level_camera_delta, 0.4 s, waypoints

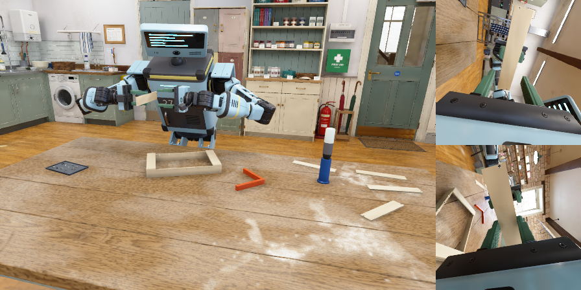R -318 201 1276, 97 -1 -23, -1 -100 0, 36. L -252 201 1297, -97 0 23, 0 -100 0, 56. Base. Camera 491, 1 31 95, 100 -2 0

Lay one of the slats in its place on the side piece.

R500501500500500500464 L462501510 B500500500
